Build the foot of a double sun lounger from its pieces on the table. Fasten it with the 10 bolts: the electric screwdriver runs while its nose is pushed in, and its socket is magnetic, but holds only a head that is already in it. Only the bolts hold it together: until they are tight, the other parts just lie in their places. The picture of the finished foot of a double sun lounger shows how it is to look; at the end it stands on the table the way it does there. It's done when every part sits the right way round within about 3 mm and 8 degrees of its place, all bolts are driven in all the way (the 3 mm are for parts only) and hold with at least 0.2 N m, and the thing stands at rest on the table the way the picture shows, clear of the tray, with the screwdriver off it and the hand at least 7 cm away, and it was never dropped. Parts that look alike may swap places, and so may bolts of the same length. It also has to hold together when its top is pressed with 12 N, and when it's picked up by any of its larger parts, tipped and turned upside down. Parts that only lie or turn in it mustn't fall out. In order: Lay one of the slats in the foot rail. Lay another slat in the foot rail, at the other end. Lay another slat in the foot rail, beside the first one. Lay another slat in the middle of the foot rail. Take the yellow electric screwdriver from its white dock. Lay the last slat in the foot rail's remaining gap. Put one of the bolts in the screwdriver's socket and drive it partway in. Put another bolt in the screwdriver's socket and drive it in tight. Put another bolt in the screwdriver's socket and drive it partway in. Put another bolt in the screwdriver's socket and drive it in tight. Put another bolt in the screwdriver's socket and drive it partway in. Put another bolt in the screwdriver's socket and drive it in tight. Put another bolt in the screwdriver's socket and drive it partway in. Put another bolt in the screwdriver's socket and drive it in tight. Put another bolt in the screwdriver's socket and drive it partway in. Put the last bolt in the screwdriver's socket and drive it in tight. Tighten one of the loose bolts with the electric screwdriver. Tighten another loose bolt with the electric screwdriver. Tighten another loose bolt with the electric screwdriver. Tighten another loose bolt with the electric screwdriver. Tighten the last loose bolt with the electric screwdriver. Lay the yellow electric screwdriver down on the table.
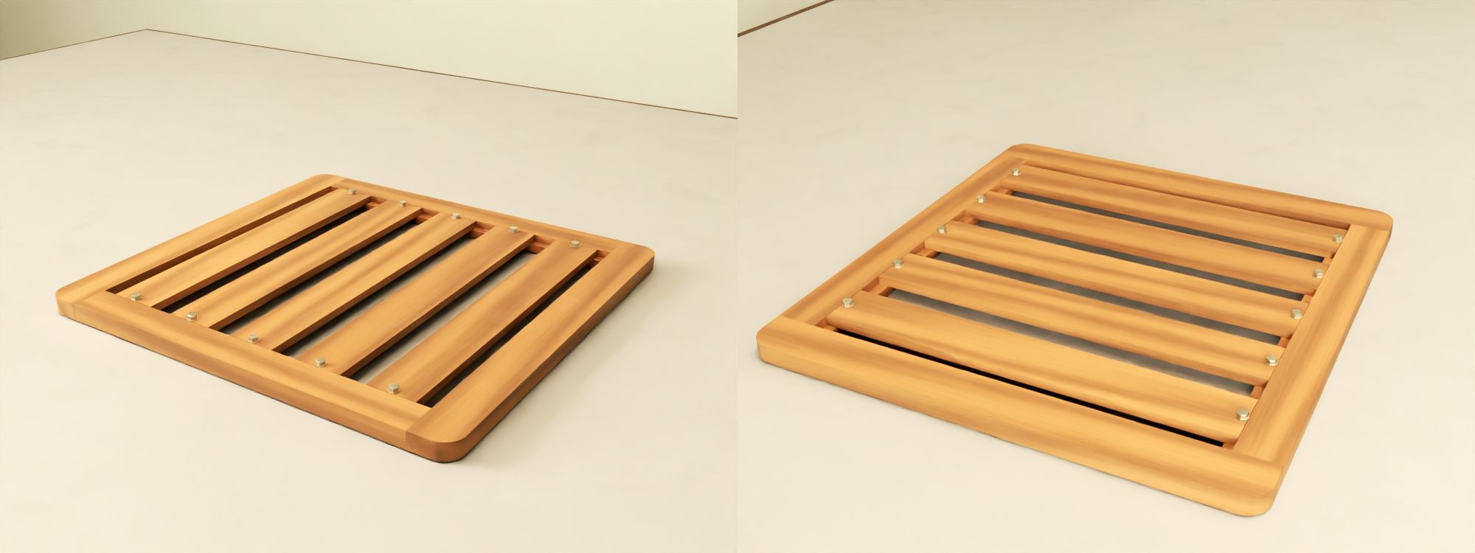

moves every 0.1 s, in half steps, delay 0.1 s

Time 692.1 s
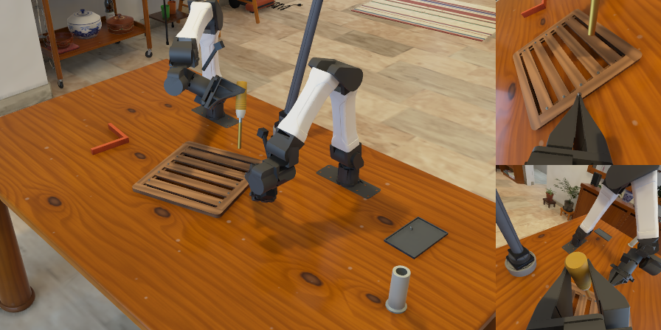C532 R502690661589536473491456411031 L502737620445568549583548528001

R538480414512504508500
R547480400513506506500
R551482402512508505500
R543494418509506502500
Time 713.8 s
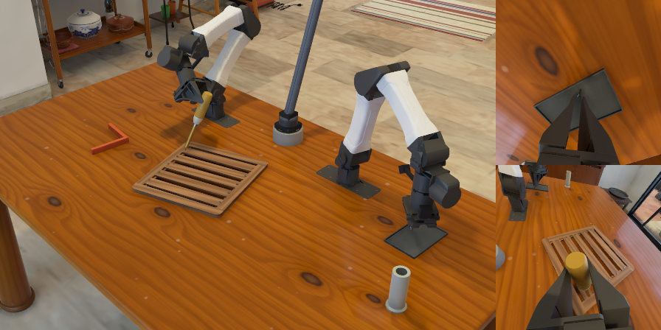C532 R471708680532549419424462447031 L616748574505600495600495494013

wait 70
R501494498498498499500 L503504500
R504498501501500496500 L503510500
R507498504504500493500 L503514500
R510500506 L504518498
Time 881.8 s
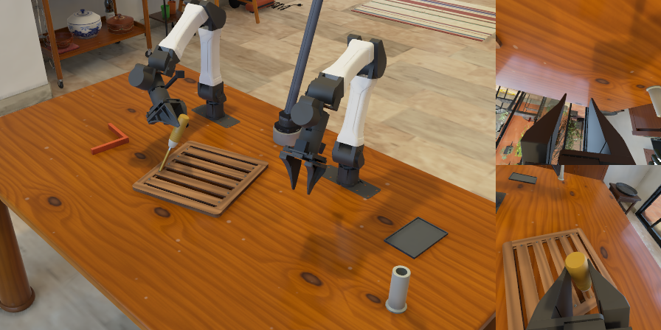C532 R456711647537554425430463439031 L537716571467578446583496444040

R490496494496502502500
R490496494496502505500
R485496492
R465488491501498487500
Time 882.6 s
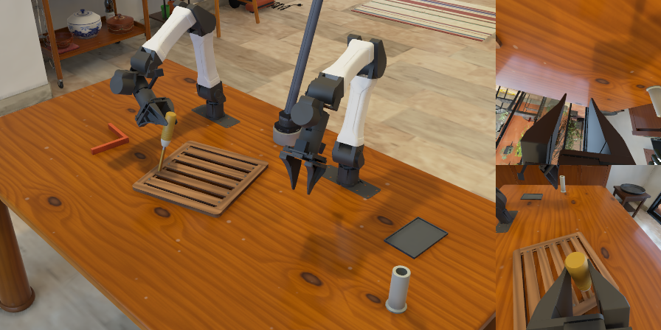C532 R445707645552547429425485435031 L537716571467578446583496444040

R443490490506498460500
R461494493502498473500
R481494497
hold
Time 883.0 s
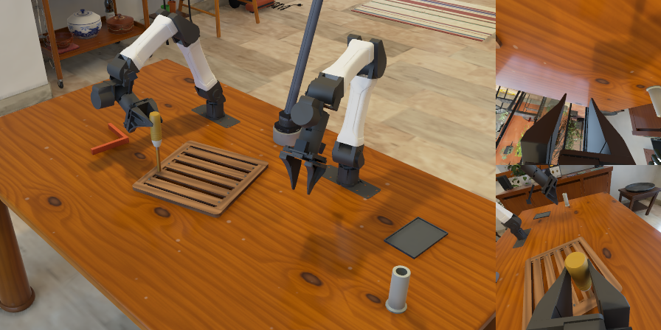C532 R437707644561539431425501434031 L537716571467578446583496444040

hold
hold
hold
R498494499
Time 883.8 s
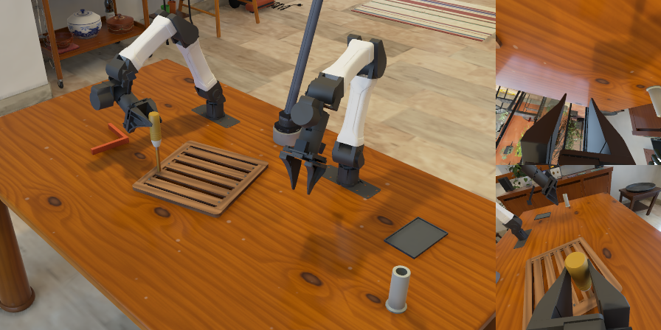C532 R437707644561539431425501434031 L537716571467578446583496444040

hold
hold
hold
hold
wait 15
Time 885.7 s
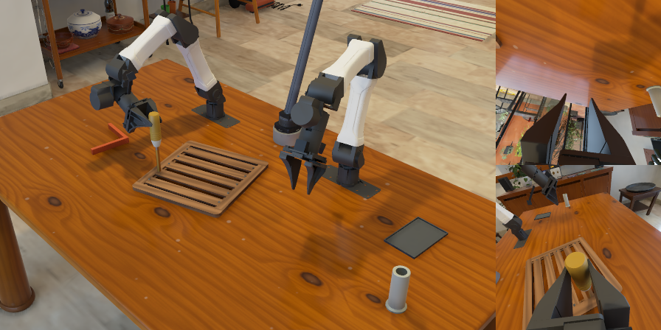C532 R437707644561539431425501434031 L537716571467578446583496444040

hold
hold
hold
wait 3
R498498499498500499500
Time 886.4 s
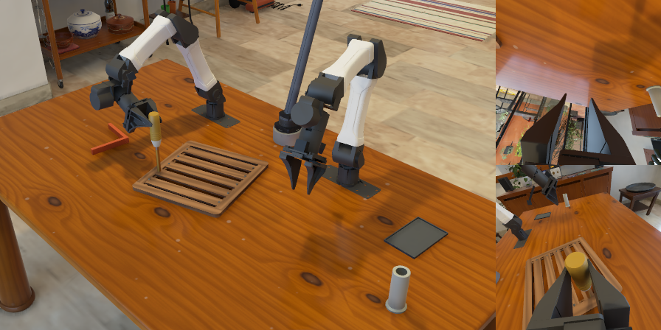C532 R437707644561539431425501434031 L537716571467578446583496444040

R497508500502500501500
R497516500505500504500
R496528502509500505500
R495536503512502508500
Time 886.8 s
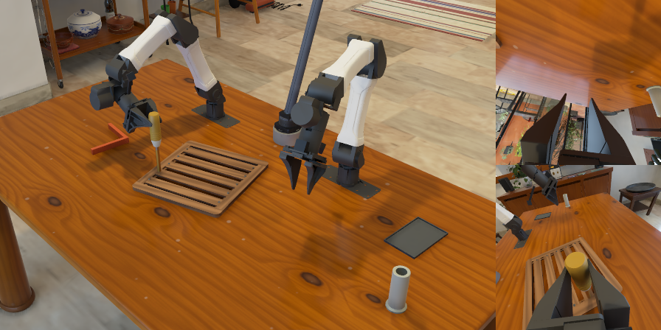C532 R437707644561539431425501434031 L537716571467578446583496444040

R493542505516502509500
R493544508
R495542506
hold
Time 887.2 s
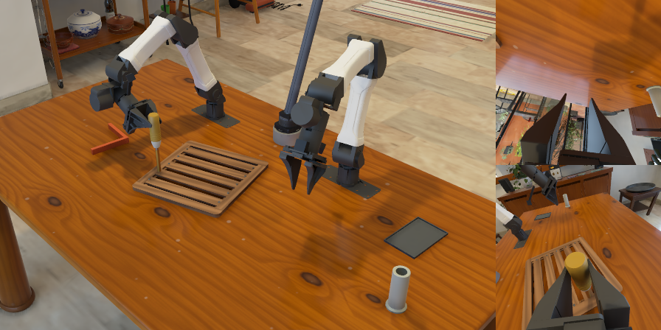C532 R437708645561539431424501434031 L537716571467578446583496444040

R493540505518502510500
R493542505
hold
hold
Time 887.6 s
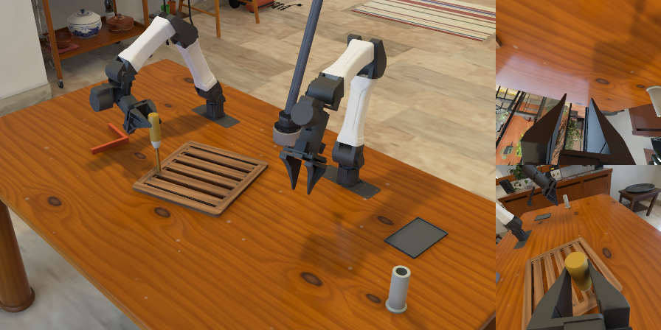C532 R436708645561539431424502435031 L537716571467578446583496444040

R496542505
hold
hold
R495542506
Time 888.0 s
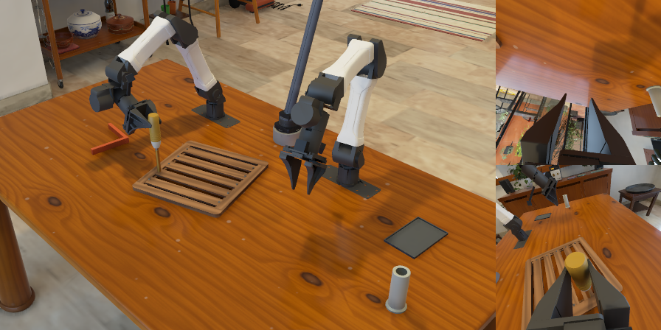C532 R437709645561539431424502435031 L537716571467578446583496444040

hold
hold
hold
R496544505
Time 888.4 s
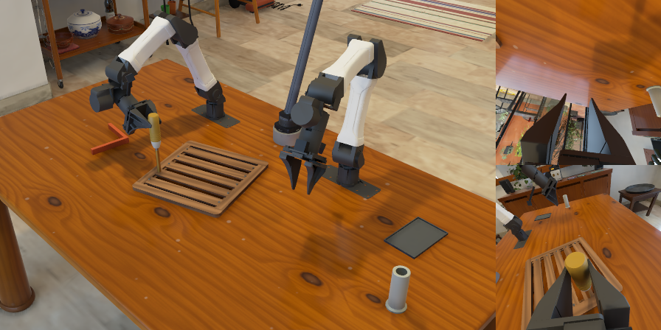C532 R437709645561539431424502435031 L537716571467578446583496444040

R496544505519502511500
hold
R495544506
hold
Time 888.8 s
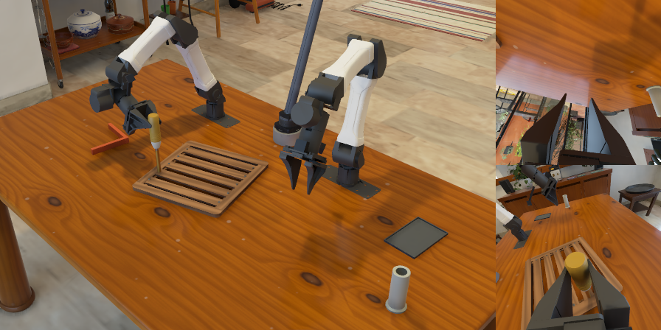C532 R437709645561539431424501435031 L537716571467578446583496444040

hold
R495540503518502510500
R495532503515502510500
R496520502512500508500
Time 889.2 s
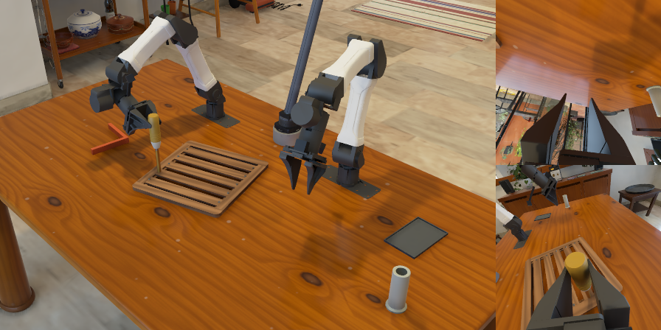C532 R437709645561538431424501435031 L537716571467578446583496444040

R499508502506500505500
R500502500503500503500
R500496500499500502500
R500492500497500500500
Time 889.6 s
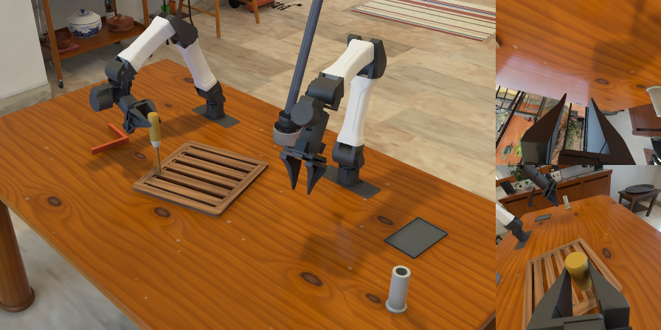C532 R437707645561537430425501434031 L537716571467578446583496444040

hold
R501494498
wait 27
R506498500499500504500
R514502499498502511500
R527504502497502519500
R536508505495502527500
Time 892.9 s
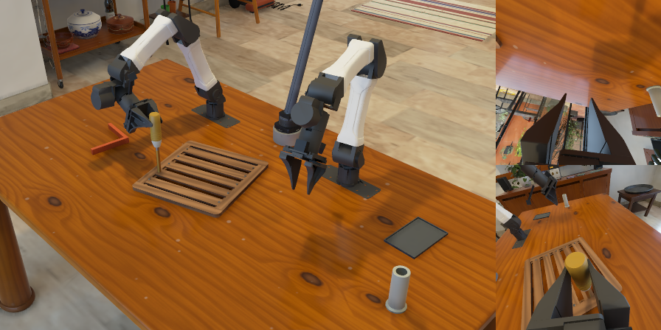C532 R439707645559540430424497435031 L537716571467578446583496444040

R546512505492502533500
R552516508493504536500
R553516506491504537500
R551514505493504536500
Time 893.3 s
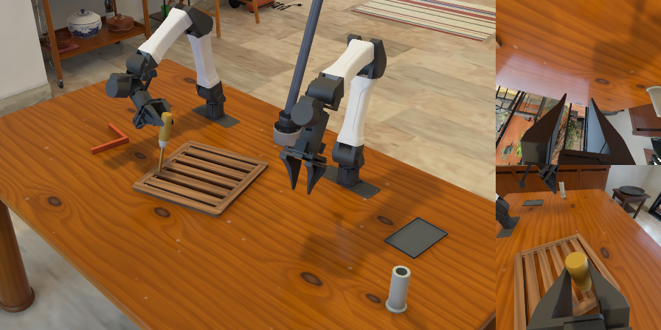C532 R448709646547548426425478437031 L537716571467578446583496444040

R544508504494502532500
R536500502492500525500
R524492500494500516500
R517480499493498508500
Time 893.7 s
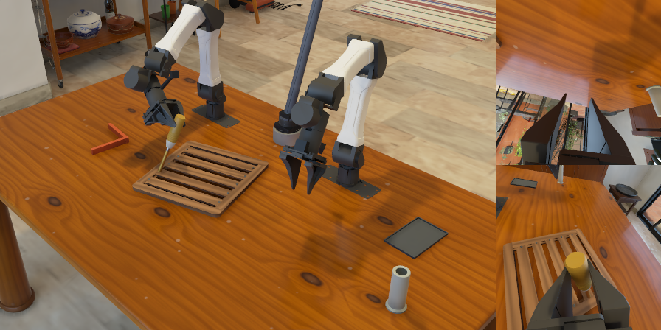C532 R454710647538553425429465439031 L537716571467578446583496444040

R511466496
R507458492
R500458484
R494464476
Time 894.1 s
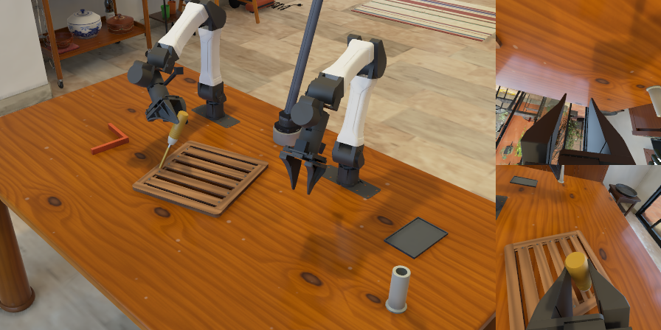C532 R456706646537554425430464439031 L537716571467578446583496444040

R488480465
R480494456493498502500
R477504453
R477504456493498502500
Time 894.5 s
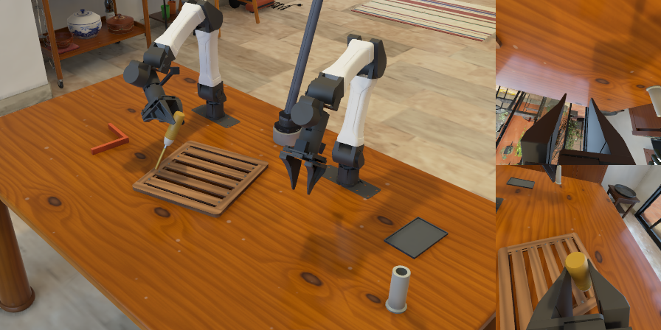C532 R452706640537554425430463439031 L537716571467578446583496444040

R483500464
R490494475
R496490483
hold
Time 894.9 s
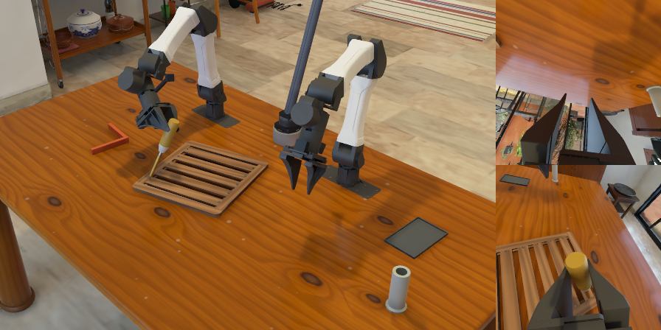C532 R450708636537554425430463439031 L537716571467578446583496444040

hold
R498486493493498502500
hold
hold
hold
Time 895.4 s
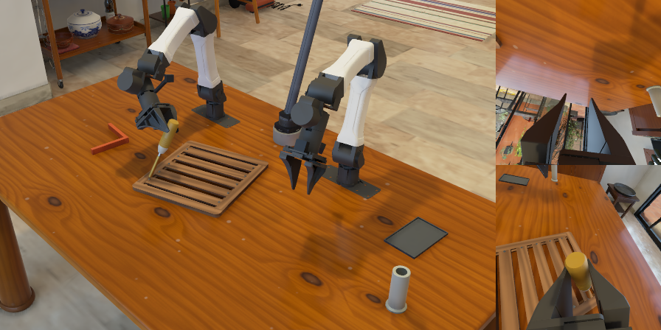C532 R450708635537554425430463439031 L537716571467578446583496444040

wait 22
R500492497
R498496499
R500500497
R501502496494498500500
R500500497496498502500
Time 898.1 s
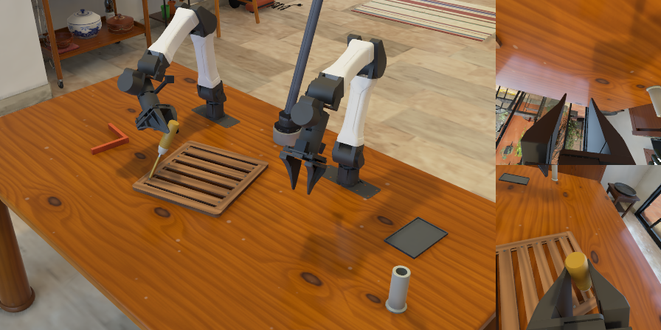C532 R450710635537555425430464439031 L537716571467578446583496444040

R497500500497500500500
R496496499496500502500
R493496496
R490496494496500505500
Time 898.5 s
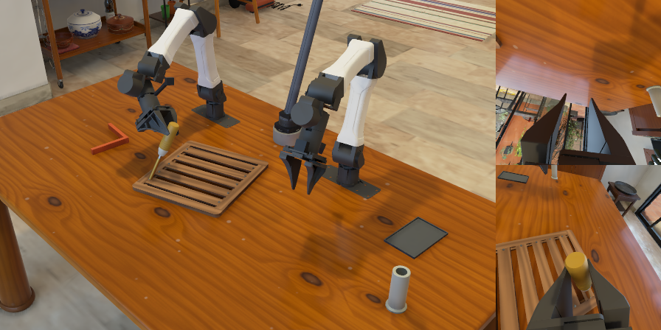C532 R449711636536555425429464439031 L537716571467578446583496444040

R487496494496502505500
R473490495498500493500
R451482492503496476500
R437478490505492464500
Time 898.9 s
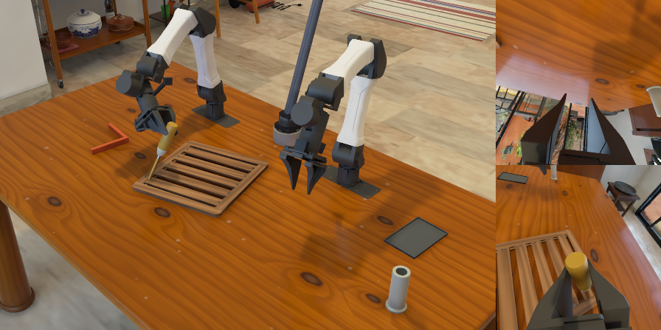C532 R446710635539554425428468439031 L537716571467578446583496444040

R433480489506492460500
R434484490504494459500
R440488493504496459500
R454490495501498469500
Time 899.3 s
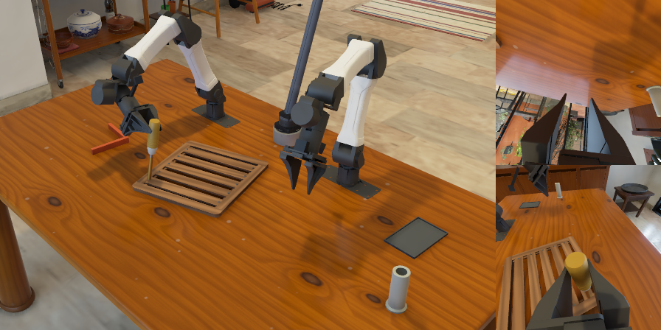C532 R436707634555546430425489435031 L537716571467578446583496444040

hold
hold
R497494500498500499500
hold
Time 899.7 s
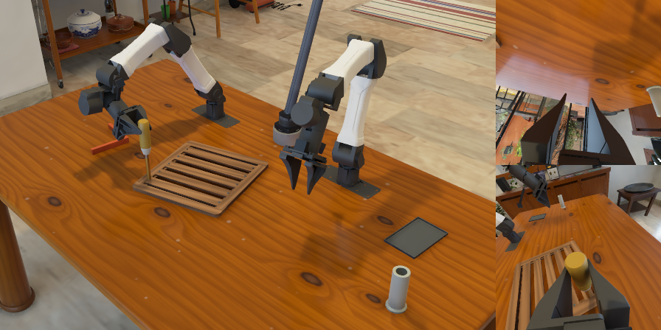C532 R431707633561539431425501434031 L537716571467578446583496444040

hold
hold
hold
hold
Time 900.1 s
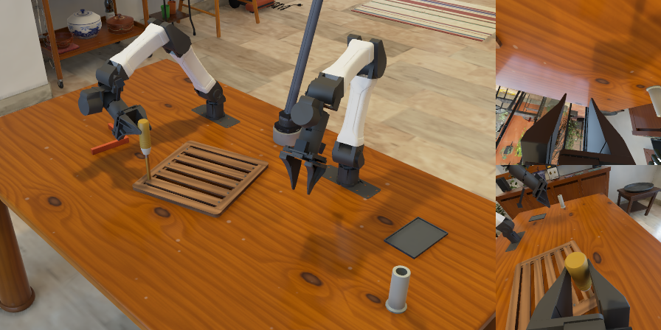C532 R431707633561540431425501434031 L537716571467578446583496444040

hold
hold
hold
hold
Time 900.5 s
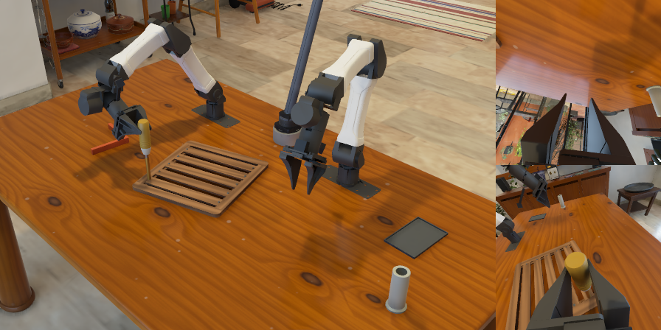C532 R431707633561540431425501434031 L537716571467578446583496444040

hold
hold
hold
hold
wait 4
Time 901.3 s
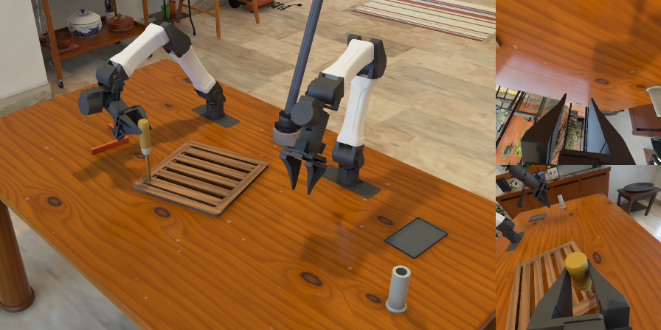C532 R431707633561540431425501434031 L537716571467578446583496444040

hold
hold
hold
hold
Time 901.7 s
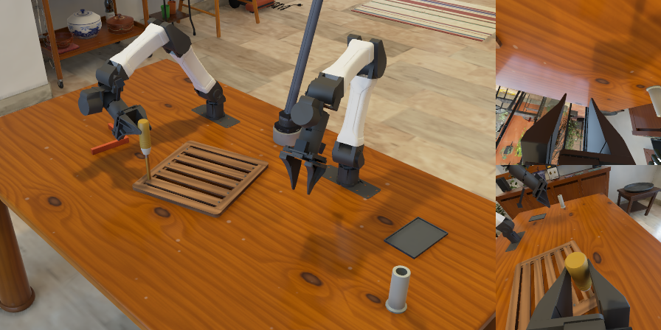C532 R431707633561540431425501434031 L537716571467578446583496444040

hold
hold
hold
R497500500
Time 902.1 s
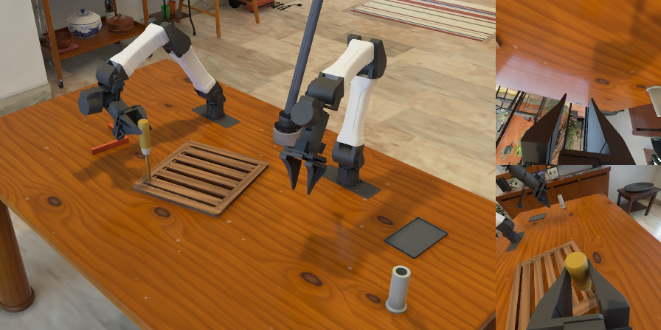C532 R431707633561540431425501434031 L537716571467578446583496444040

R496508502502500501500
R495518503505500504500
R495530506509502505500
R493538505513502506500
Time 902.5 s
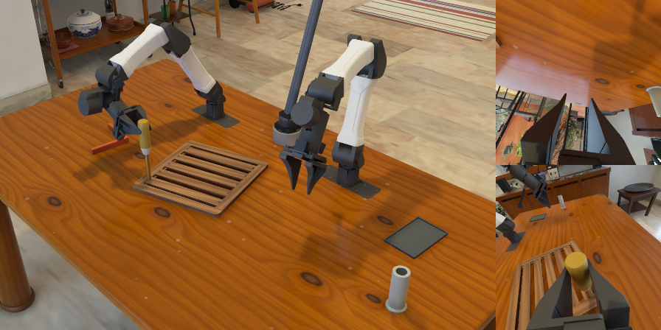C532 R431707634561539431425501434031 L537716571467578446583496444040

R493544505516502509500
R493544505518502510500
hold
R493542505
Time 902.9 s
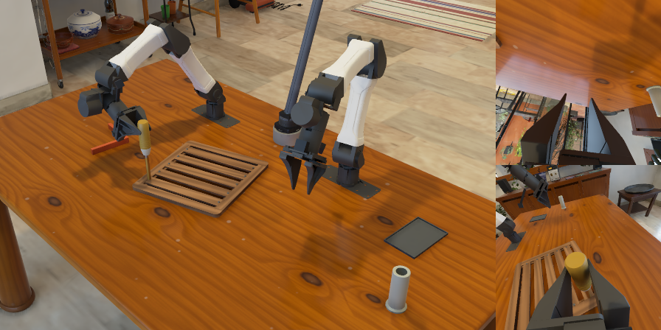C532 R430708634561539431425501434031 L537716571467578446583496444040

hold
R493544505
hold
R493544505
